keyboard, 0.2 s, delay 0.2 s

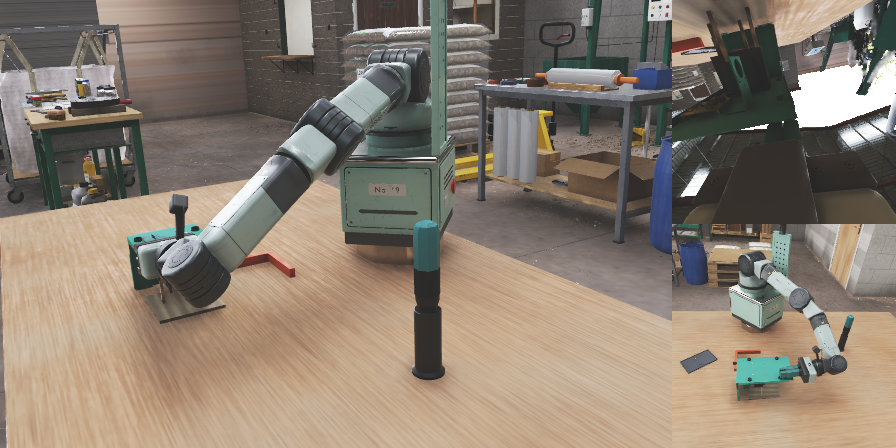R -332 329 1032, -53 5 85, -85 0 -53, 5. Camera 479, -2 29 96, 100 5 0

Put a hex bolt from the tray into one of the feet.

> f2
